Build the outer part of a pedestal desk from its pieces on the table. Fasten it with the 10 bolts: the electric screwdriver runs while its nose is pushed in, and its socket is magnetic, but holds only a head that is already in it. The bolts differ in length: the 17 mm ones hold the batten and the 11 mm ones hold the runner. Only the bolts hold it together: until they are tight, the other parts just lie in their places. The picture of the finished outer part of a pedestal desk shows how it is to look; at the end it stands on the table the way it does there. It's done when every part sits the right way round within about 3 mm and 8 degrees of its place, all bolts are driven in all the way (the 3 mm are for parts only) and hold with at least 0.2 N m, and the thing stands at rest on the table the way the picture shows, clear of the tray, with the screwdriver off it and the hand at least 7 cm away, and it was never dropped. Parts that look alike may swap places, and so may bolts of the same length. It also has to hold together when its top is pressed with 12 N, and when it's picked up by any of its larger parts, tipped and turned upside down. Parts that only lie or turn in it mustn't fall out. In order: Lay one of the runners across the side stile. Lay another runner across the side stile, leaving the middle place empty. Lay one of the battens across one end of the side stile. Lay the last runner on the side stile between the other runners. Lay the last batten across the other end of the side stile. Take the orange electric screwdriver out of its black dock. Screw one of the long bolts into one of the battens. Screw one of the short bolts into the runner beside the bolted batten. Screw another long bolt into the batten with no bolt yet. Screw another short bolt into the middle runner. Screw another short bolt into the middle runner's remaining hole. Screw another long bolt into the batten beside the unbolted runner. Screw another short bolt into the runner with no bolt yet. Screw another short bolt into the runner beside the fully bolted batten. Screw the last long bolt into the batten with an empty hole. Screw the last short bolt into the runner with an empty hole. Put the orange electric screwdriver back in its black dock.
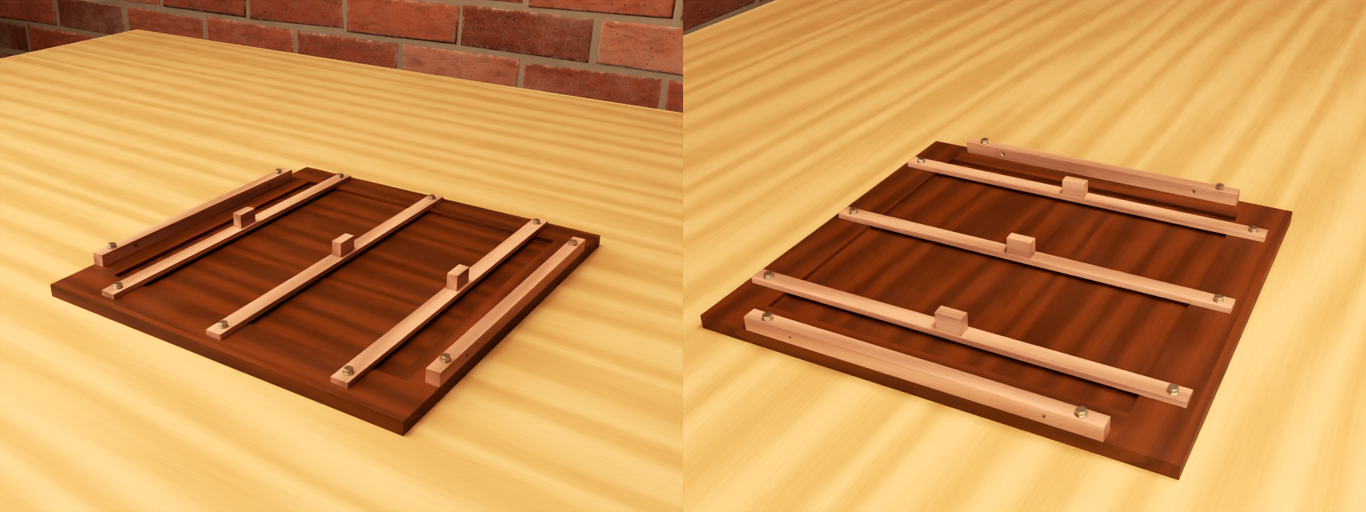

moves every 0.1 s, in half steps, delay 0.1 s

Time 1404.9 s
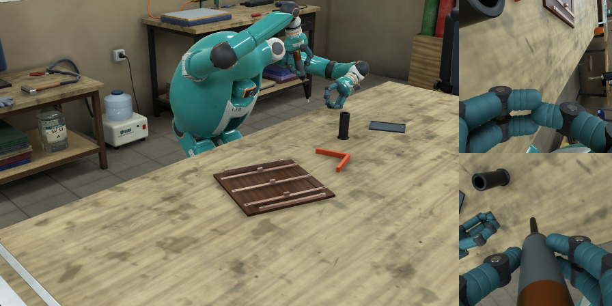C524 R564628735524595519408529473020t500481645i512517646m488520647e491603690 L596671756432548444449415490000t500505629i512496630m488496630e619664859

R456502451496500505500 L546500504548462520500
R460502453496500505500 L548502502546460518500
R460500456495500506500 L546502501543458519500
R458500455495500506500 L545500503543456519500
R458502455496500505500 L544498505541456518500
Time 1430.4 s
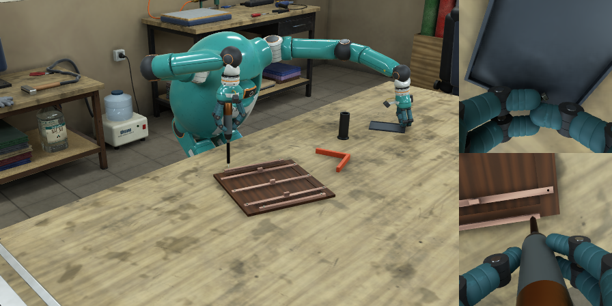C524 R494656658496600497405495471020t500481645i512517646m488520647e429613687 L681699764517599499491502600000t500505628i512496630m488496630e623630820

hold
hold
hold
hold
hold
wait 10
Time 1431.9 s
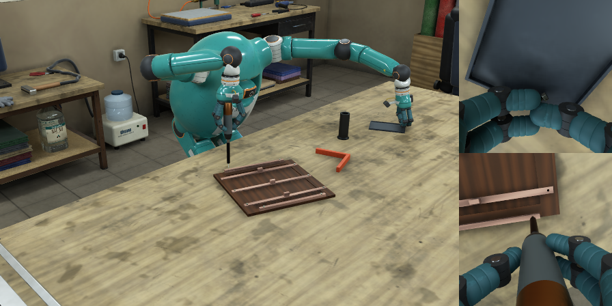C524 R494656658496600497405495471020t500481645i512517646m488520647e429613687 L681699764517599499491502600000t500505628i512496630m488496630e623629820

hold
hold
hold
hold
hold
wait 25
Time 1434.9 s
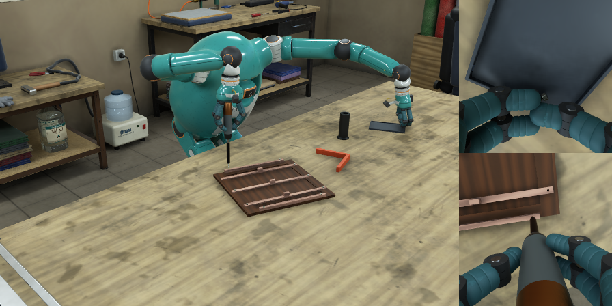C524 R494656658496600497405495471020t500481645i512517646m488520647e429613687 L681699764517599499491502600000t500505628i512496630m488496630e623629820

hold
hold
hold
hold
hold
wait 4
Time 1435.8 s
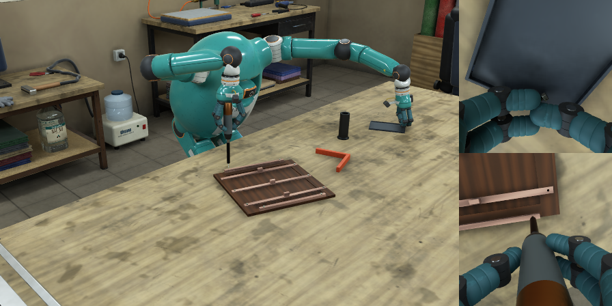C524 R494656658496600497405495471020t500481645i512517646m488520647e429613687 L681699764517599499491502600000t500505628i512496630m488496630e623629820

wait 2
R500498500503500500500
R498500499
R498504499
R497506500
R499508502
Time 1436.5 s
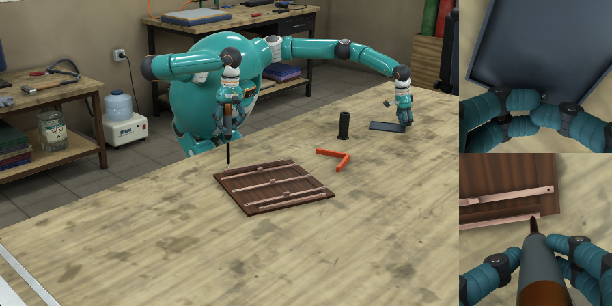C524 R494657657496600498405495470020t500481645i512517646m488520647e429613687 L681699764517599499491502600000t500505628i512496630m488496630e623629820

R500508500
R500504500
hold
hold
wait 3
R500502500
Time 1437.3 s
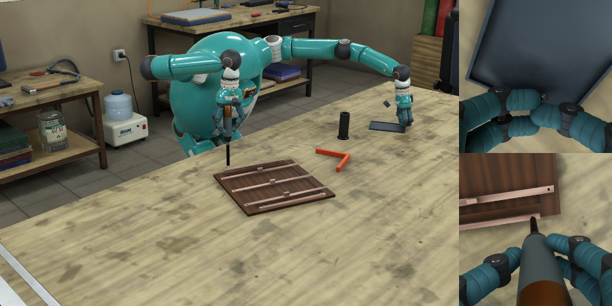C524 R494658657496600498405495470020t500481645i512517646m488520647e429613687 L681699764517599499491502600000t500505628i512496630m488496630e623629820

R502504501
R502506501
R500506500
R500504500
R500504500
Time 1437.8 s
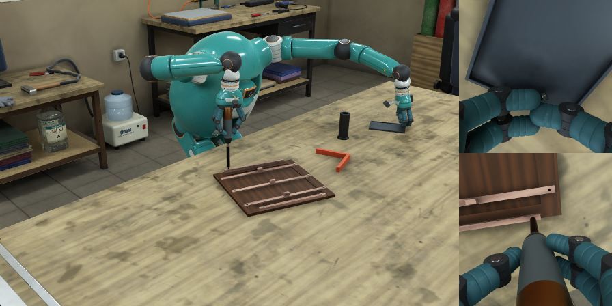C524 R494660657496600498405495470020t500481645i512517646m488520647e429614687 L681699764517599499491502600000t500505628i512496630m488496630e623629820

R500504500
R500504500
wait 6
R500506500
R500508500
R500510500
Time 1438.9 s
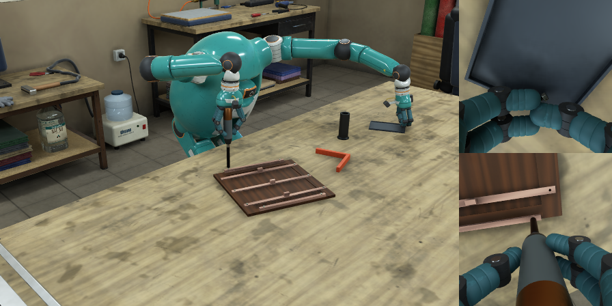C524 R494661657496600498405496470020t500481645i512517646m488520647e429614687 L681699764517599499491502600000t500505628i512496630m488496630e623629820

R501510498
hold
R502508501
R499508502
R497508500
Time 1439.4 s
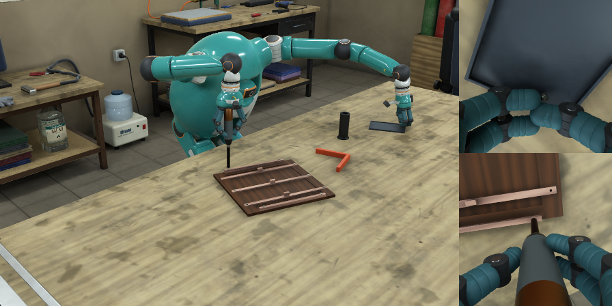C524 R494661657496600498405495470020t500481645i512517646m488520646e429614687 L681699764517599499491502600000t500505628i512496630m488496630e623629820

hold
R497506498
R498506499
R499508502
hold
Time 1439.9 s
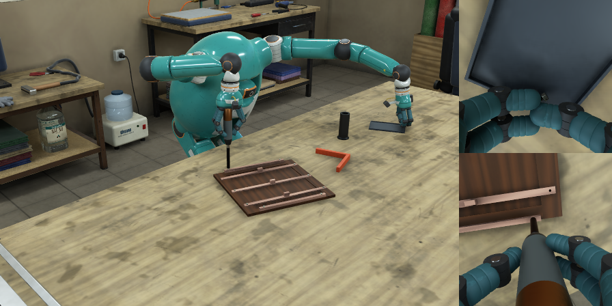C524 R494661657496600498405496470020t500481645i512517646m488520646e429614687 L681699764517599499491502600000t500505628i512496630m488496630e623629820

hold
hold
hold
hold
hold
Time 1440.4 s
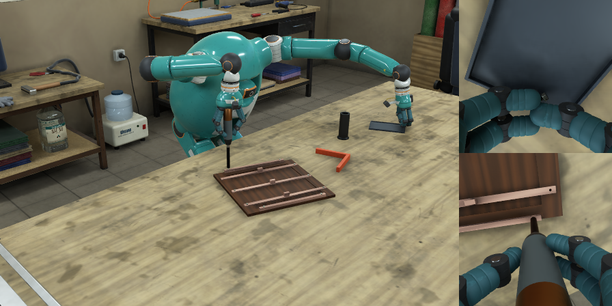C524 R494661658496600498405496470020t500481645i512517646m488520646e428614688 L681699764517599499491502600000t500505628i512496630m488496630e623629820

R500508500t500521490i500485494m500480492
R500510500t500522490i500484494m500479492
R500512500
Rt500522490i500484494
hold
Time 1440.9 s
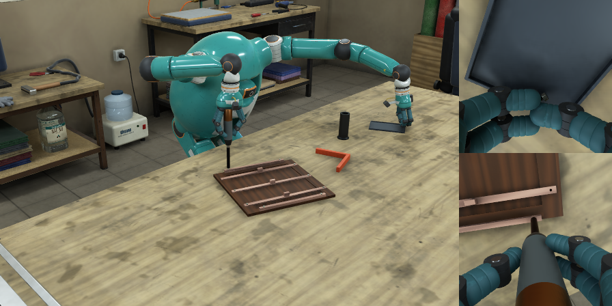C524 R494662658496600498405496470019t500482644i512517646m488520646e429614687 L681699764517599499491502600000t500505628i512496630m488496630e623629820

R497510500
R498512499
hold
hold
R498512499
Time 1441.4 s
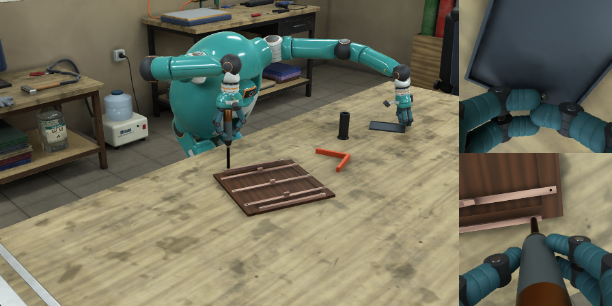C524 R494662658496600498405496470019t500482644i512517646m488520646e428614688 L681699764517599499491502600000t500505628i512496630m488496630e623629820

R500512500
hold
hold
R498512499
hold
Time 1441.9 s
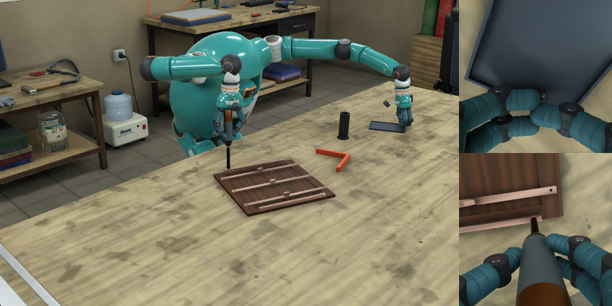C524 R494662658496600498405496470019t500482644i512517646m488520646e428614687 L681699764517599499491502600000t500505628i512496630m488496630e623629820

hold
hold
hold
hold
Re500532493
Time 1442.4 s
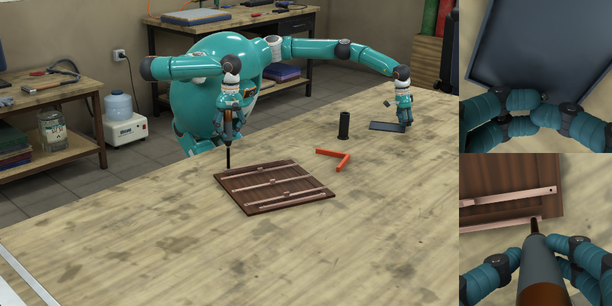C524 R494662658496600498405496470019t500482644i512517646m488520646e428614687 L681699764517599499491502600000t500505628i512496630m488496630e623629820

R498512499
L501496498t500497499m500503499
L500486500t500498499i500502499m500502499
L498474499500502500500t500499499
L496460499499510502500m500501499
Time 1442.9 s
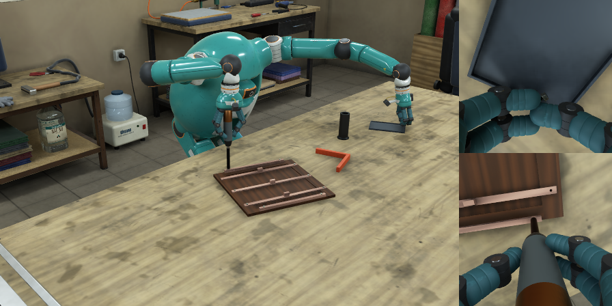C524 R494663658496600498405496470019t500482644i512517646m488519646e429618687 L681697764517599499491502600000t500505628i512495630m488496630e623629820

R500512500 L488454499496522502500t500499500i500501500
L475460497494538505500t500499500
L466470495494552508500m500501500
R498512499 L460478493491560509500
R498514499 L457484494491562509500
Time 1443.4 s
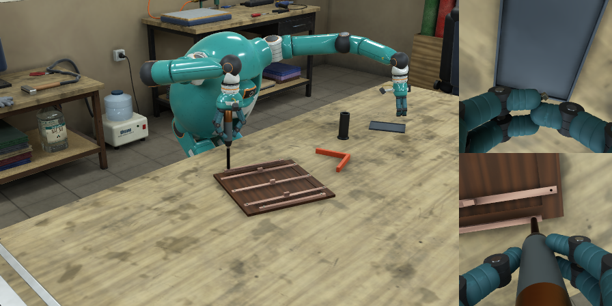C524 R494663658496600498405496470019t500482644i512517646m488519646e429618687 L675687763510599490524507597000t500505629i512496630m488496630e625623828

L457486494490562507500
L457486494488562506500
L457486494486562505500
L456486493484562501500
L456486493483560500500
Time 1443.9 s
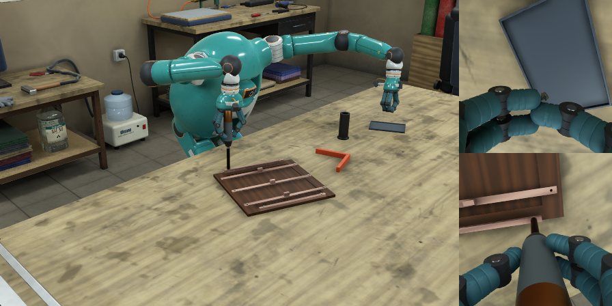C524 R494663658496600498405496470019t500482644i512517646m488520646e429618687 L663682761495597477573519566000t500505629i512496630m488496631e626623837

L457486494480560500500
L457486494478560499500
L457486494478560496500e498498526
L459486492475558494500
L459486492473558493500
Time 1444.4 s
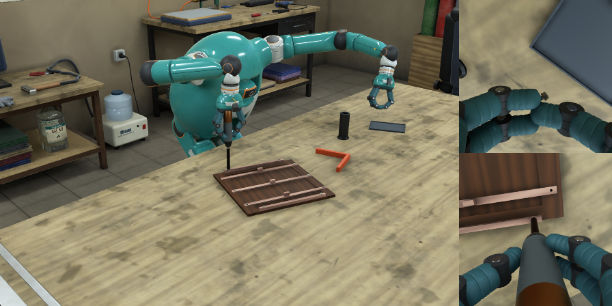C524 R494663658496600498405496470019t500482644i512517646m488519646e429618687 L650678760481591464596525511000t500505629i512496630m488496631e626623845

R500514500 L457490494471556492500
L459488492470556490500
L459488492468554489500
R498512499 L460488491467552488500
L460490491465552487500
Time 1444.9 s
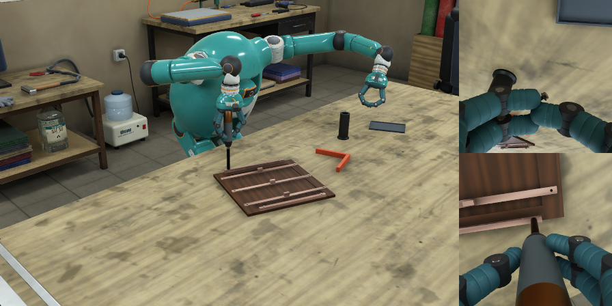C524 R494663658496600498405496470019t500482644i512517646m488520646e429618687 L638675758467582453589511456000t500505629i512496630m488496631e625626851

L459492492465552487500
L456494493463550486500
L456494493460546483500
R498512499 L457496494459544482500
L456498493457544481500
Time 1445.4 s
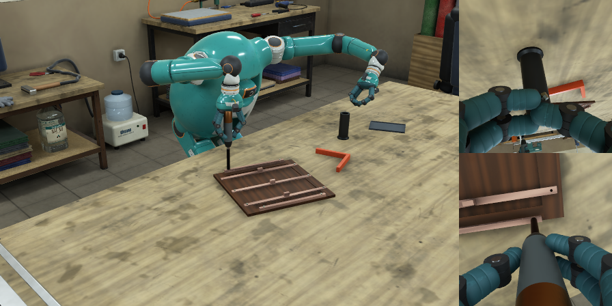C524 R494663658496600498405496470019t500482644i512517646m488520646e428618687 L626672756454569445559477422000t500505629i512496630m488496631e625630856

L454500492455542480500
L451500492455540480500
L454502492454538479500e496520512
L455504490452536478500
L457502491450534476500
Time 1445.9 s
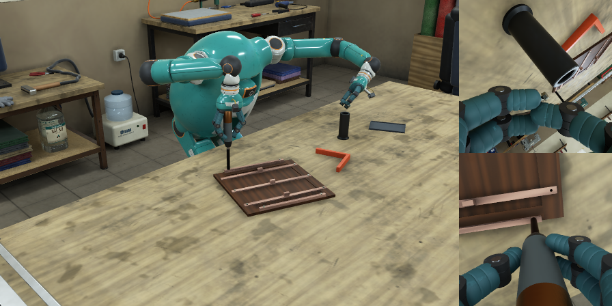C524 R494663657496600498405496470020t500482644i512517646m488520646e428617687 L613671754443554438520436426000t500505629i512496630m488496631e624636860

R500514500 L454502492449532478500
L455500490448530477500
L457502491449528475500
L457502494449526475500
R498512499 L457502494446522476500
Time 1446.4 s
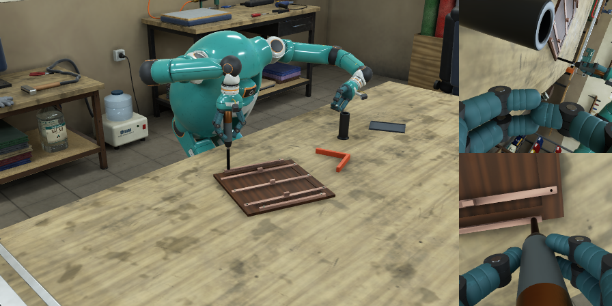C524 R494663658496600498405496471020t500482644i512517646m488520646e428617687 L601671752434536434485408464000t500505629i512496630m488496631e622646863

L456502493444520474500e489552505
L455502490444518474500
L455500490444516474500
L457500491448514477500
L464502491455512480500
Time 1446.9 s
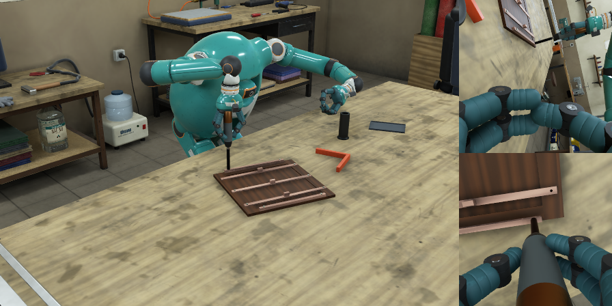C524 R494663657496600498405496470020t500482644i512517646m488520646e428618687 L589671750429516432461410519000t500505629i512496630m488496631e619661863

L471502492465510484500
L479502495475508490500
L488502496486504492500
hold
hold
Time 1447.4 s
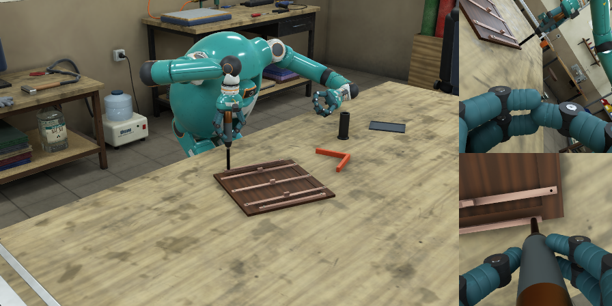C524 R494663657496600498405496470020t500482644i512517646m488520646e428618687 L583671749425508434454422543000t500505629i512496630m488496631e614672861

hold
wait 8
R495510496504500498500t500520491i500486495m500480492
R491508491507500493500t500519492i500487496m500481493
R480506483515500486500
R469504475521500478500t500518492i500488496m500482493
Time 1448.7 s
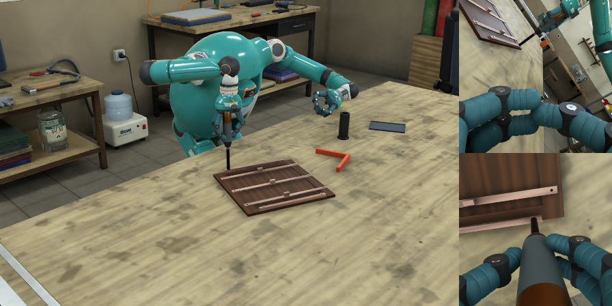C524 R493663657499600500404499470020t500482644i512517646m488520646e427617687 L583671749425508434454422543000t500505629i512496630m488496631e614672861

R463508469524500473500t500518493m500482494
R463512466528500471500m500483494
R465516467528500471500t500517493
R466522468526500472500
R474514474519500477500
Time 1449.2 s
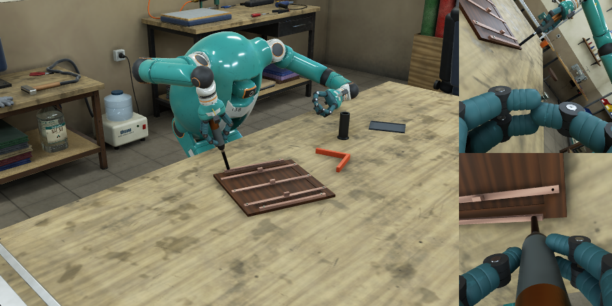C524 R485664650523595522408528473020t500481645i512517646m488520646e421616691 L583671748425508434454422543000t500505629i512496630m488496631e614672861

R483500483515500483500i500489496
R498478499
R512454514500498497500
R531446535496496499500
R551452556493494500500
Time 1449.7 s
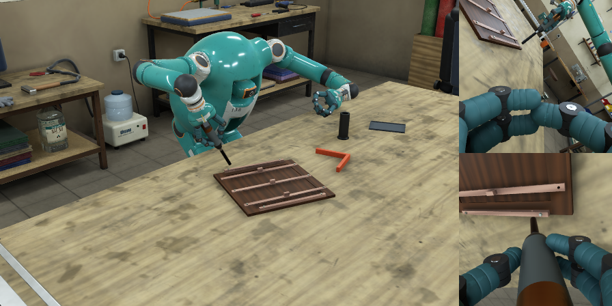C524 R483661647534588532413543477020t500481645i512517646m488520647e422617690 L583671748425508434454422543000t500505629i512496630m488496631e614672861

R562458567492494501500
R566458573492492501500
R564458571493492500500
R560458571493492500500
R560458571493494500500
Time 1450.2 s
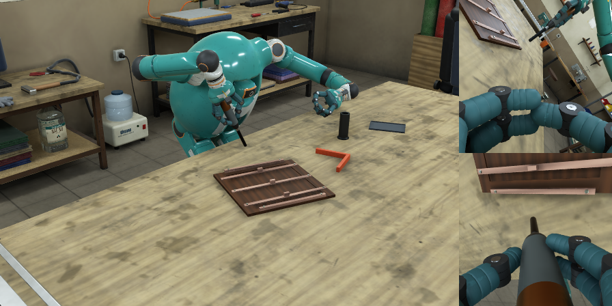C524 R499649665532591528414540468020t500481645i512517646m488520647e422614691 L583671748425508434454422543000t500505629i512496630m488496631e614672861

R563458570493494500500e533500482
R564462571493492500500
R566468573493492500500 L500502500
R566472570492492501500
R565470567493492500500
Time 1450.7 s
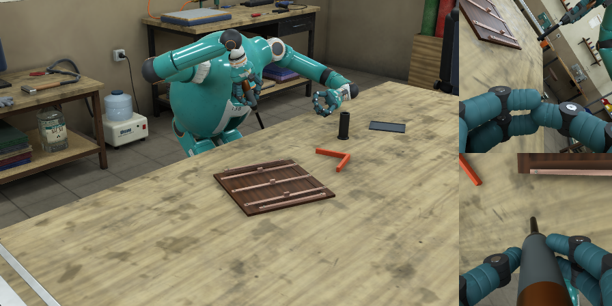C524 R516639684530593522416537459020t500481645i512517646m488520647e432615685 L583671748425508434454422543000t500505629i512496630m488496631e614672861

R564472569493492500500
R564472571493492500500e584488487
R565472574492492501500
R565474574493494500500
R566476575494494501500
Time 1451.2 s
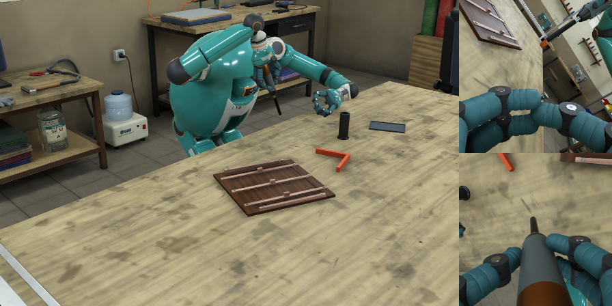C524 R534631703528595517420532450020t500481645i512517646m488520647e455614681 L583671748425508434454422543000t500505629i512496630m488496631e614671860

R568474577492492501500
R568476577492492501500
R566480573493492500500e589468530
R564480569493492500500e573454538
R562480567493494500500e570450543
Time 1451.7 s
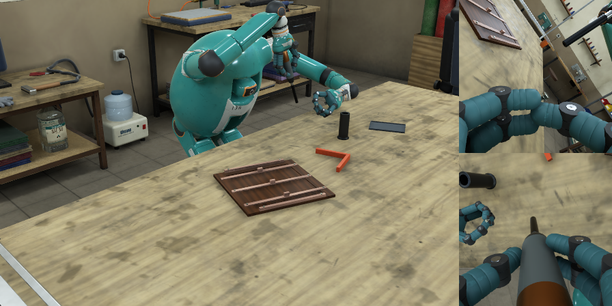C524 R553626724525596512423527443020t500481645i512517646m488520647e482607685 L583671748425508434454422543000t500505629i512496630m488496631e614672861

R557482568494494501500
R552490568494494501500
R547502558494494501500
R538506550496494499500
R522514531
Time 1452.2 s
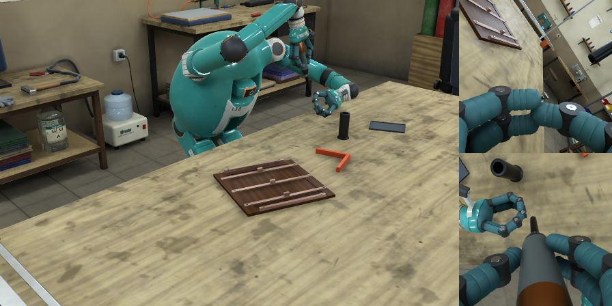C524 R569623741523597507426522436020t500481645i512517646m488520647e501599697 L583671748425508434454422543000t500505629i512496630m488496631e614672861

R509518511498500499500
R502516501
hold
hold
hold
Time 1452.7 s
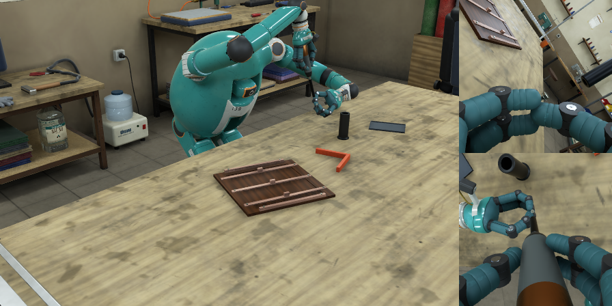C524 R572627745523597506427522435020t500481645i512517646m488520647e505600699 L583671748425508434454422543000t500505629i512496630m488496631e614672861

hold
hold
hold
hold
hold
hold
hold
hold
R500498500
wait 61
R504500501499498504500
R509504501498496506500
R519508504497494510500
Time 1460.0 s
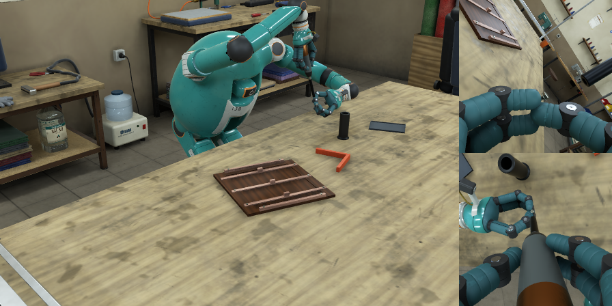C524 R572627745522597506427521435020t500481645i512517646m488520647e506600699 L583671748425508434454422543000t500505629i512496630m488496631e614672861

R528510506497490515500e533488533
R533510506494486518500e531478542
R531508505493486517500e530474544
R522506504495490514500e525480538
R515504503499494509500e514486528
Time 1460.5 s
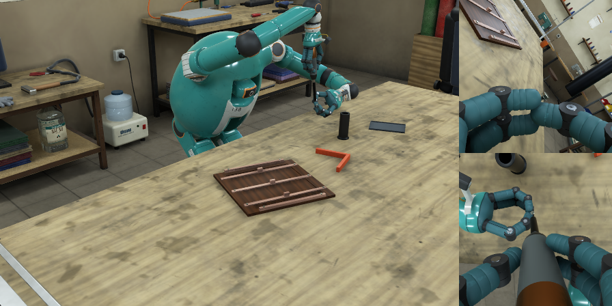C524 R579630746508600504432508427020t500481645i512517646m488520647e514596708 L583671748425508434454422543000t500505629i512496630m488496631e614672861

R507504500499496504500
hold
R500496500
hold
hold
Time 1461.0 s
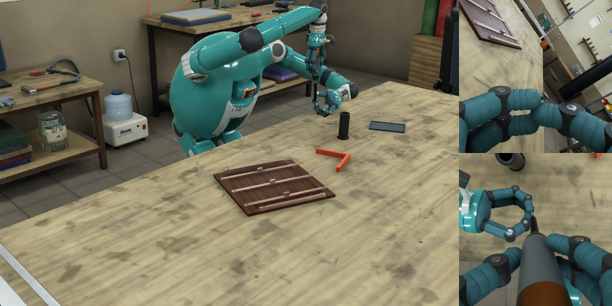C524 R581631747503600503434504425020t500481645i512517646m488520647e516595712 L583671748425508434454422543000t500505629i512496630m488496631e614673861

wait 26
Ri500489497
hold
hold
hold
hold
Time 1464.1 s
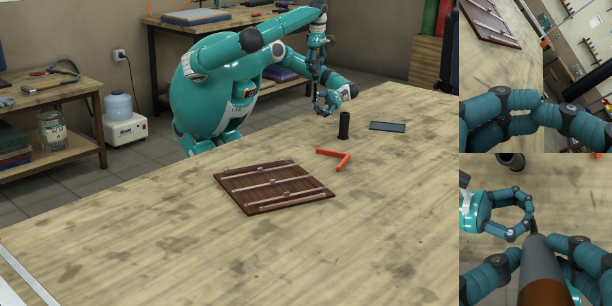C524 R581631747503600503434505425020t500481645i512517647m488520647e516595712 L583671748425508434454422543000t500505629i512496630m488496631e614673861

hold
hold
Ri500488496
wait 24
Ri500488495
L499500502
L493496507
L489494512
L491492509
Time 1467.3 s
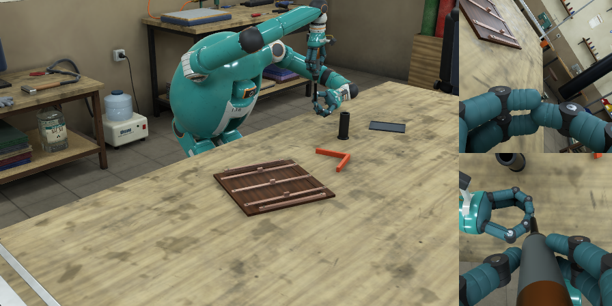C524 R581631747503600503434505425020t500481645i512517647m488520647e516595712 L582671749425508434454422543000t500505629i512496630m488496631e614672861

L496492502
L500492500
L500494500
L500496500
hold
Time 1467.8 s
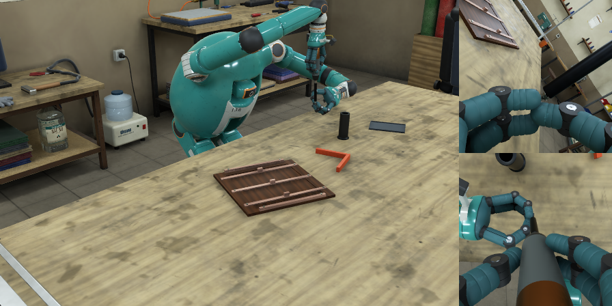C524 R581631747503600503434505425020t500481645i512517647m488520647e516595712 L581669750425508434454422543000t500505629i512496630m488496631e615671862

L502498501
L503498502
L500498503
R500500500 L496498502
L496500499
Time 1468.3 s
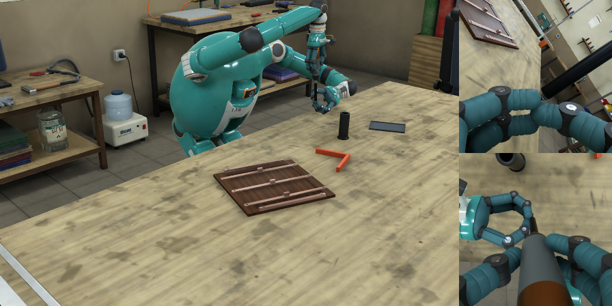C524 R581631747503600503434505425020t500481645i512517647m488520647e516595712 L581668750425508434454422543000t500505629i512496630m488496631e615671863

L495500496
L499498494
L502498494
L504498498
L503498502
